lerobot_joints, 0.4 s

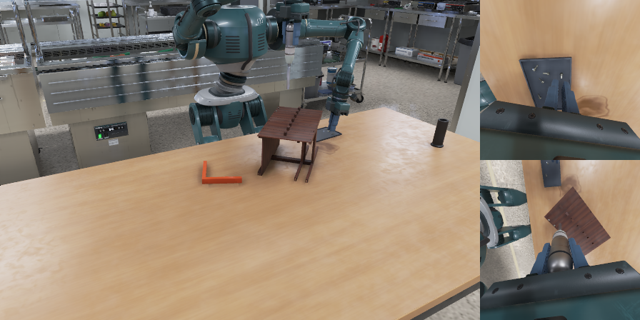R joints 117 8 -82 86 -63 102 -22, 380 35 415, 0 1 -100, 97 25 0, 34. L joints 93 68 -128 115 -96 53 126, 351 293 35, -3 -15 -99, 98 -18 0, 9. Torso joints 391. Base. Camera 1476 -726 621, -79 41 -45, 46 89 0
{"right_j1.pos": 117.2, "right_j2.pos": 7.9, "right_j3.pos": -82.4, "right_j4.pos": 85.6, "right_j5.pos": -63.3, "right_j6.pos": 101.9, "right_j7.pos": -21.9, "right_grip.pos": 31, "left_j1.pos": 93.5, "left_j2.pos": 67.7, "left_j3.pos": -127.6, "left_j4.pos": 115.0, "left_j5.pos": -96.2, "left_j6.pos": 53.3, "left_j7.pos": 125.7, "left_grip.pos": 8, "t1.pos": 390.6, "forward.pos": 0.0, "left.pos": 0.0, "turn_left.pos": 0.0}

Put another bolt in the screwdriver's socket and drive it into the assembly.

{"right_j1.pos": 117.0, "right_j2.pos": 7.9, "right_j3.pos": -82.3, "right_j4.pos": 85.6, "right_j5.pos": -63.5, "right_j6.pos": 101.9, "right_j7.pos": -21.8, "right_grip.pos": 0, "left_j1.pos": 91.9, "left_j2.pos": 67.2, "left_j3.pos": -127.1, "left_j4.pos": 114.8, "left_j5.pos": -98.6, "left_j6.pos": 52.7, "left_j7.pos": 129.6, "left_grip.pos": 9, "t1.pos": 393.5, "forward.pos": -0.1, "left.pos": 0.2, "turn_left.pos": 0.0}
